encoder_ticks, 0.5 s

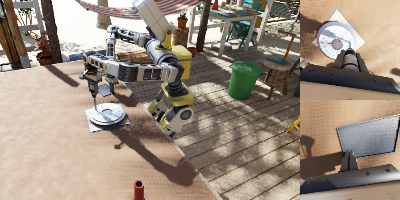R joints 101 43 -125 123 -99 63 57, 342 -167 15, 0 0 -100, 39 -92 0, 2. L joints 106 23 -102 87 -75 85 -80, 474 75 177, 0 0 -100, 62 -78 0, 33. Torso joints 333. Base. Camera 498 1232 873, -25 -79 -55, -96 28 4
3193,2540,629,3449,922,2763,2697,2,3258,2309,888,3038,1199,3019,1141,33,333,0,0,2048

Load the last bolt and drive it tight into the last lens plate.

3191,2540,628,3449,920,2761,2698,0,3261,2307,891,3035,1203,3023,1140,23,333,0,0,2048
